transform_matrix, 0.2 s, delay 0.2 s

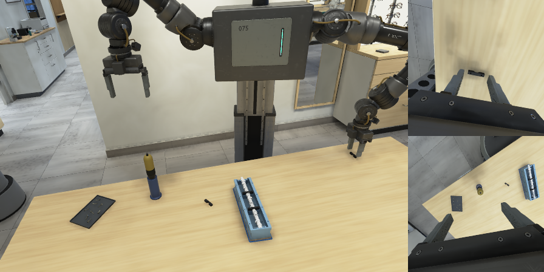R 388 -437 441, 0 0 -100, 1 100 0, 110. L 97 447 30, 0 0 -100, 96 27 0, 53. Base. Camera 1174 -75 744, -85 -13 -51, -12 99 -7
right matrix: -1.000 0.007 0.000 0.388 0.007 1.000 0.000 -0.437 0.000 0.000 -1.000 0.441; gripper: 0.110
left matrix: -0.267 0.964 0.000 0.097 0.964 0.267 0.001 0.447 0.001 0.000 -1.000 0.030; gripper: 0.053
base: 0.000 0.000 0.000

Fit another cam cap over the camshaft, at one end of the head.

left matrix: -0.276 0.961 0.002 0.097 0.961 0.276 0.000 0.447 0.000 0.002 -1.000 0.019
